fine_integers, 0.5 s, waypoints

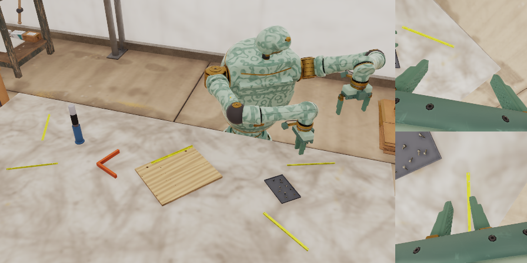R 523 49 115, 0 0 -100, -100 -2 0, 30. L 506 268 285, 1 1 -100, 0 100 1, 110. Base. Camera 1709 -680 1240, -77 17 -61, 22 98 0
52263,4894,11460,-22411,22012,-68,2958,50597,26780,28463,58,31358,124,11000,0,0,0

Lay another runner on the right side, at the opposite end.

50554,6951,11196,-20390,23877,16,2958,50599,26763,28450,58,31348,121,11000,0,0,0
